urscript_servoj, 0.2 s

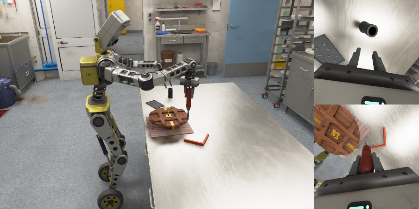R joints 84 46 -67 64 78 -105 -38, 544 -364 292, 0 1 -100, 81 -59 0, 31. L joints 50 40 -52 88 -130 80 120, 553 242 134, 34 -3 -94, 93 -10 34, 35. Torso joints 452. Base. Camera 78 -1790 926, 16 89 -42, 98 -19 -1
servoj([1.4719, 0.8010, -1.1776, 1.1223, 1.3667, -1.8279, -0.6609]) # right
rq_move(183) # right
servoj([0.8744, 0.7050, -0.9132, 1.5436, -2.2754, 1.3995, 2.1024]) # left
rq_move(173) # left
set_torso([0.452])
set_base([0.000, 0.000, 0.0000])

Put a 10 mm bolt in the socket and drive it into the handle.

servoj([1.4843, 0.7417, -1.1820, 1.0768, 1.3556, -1.8280, -0.6823]) # right
rq_move(255) # right
servoj([0.8508, 0.7516, -0.8924, 1.5689, -2.2586, 1.3957, 2.1184]) # left
set_base([0.000, 0.000, -0.0516])
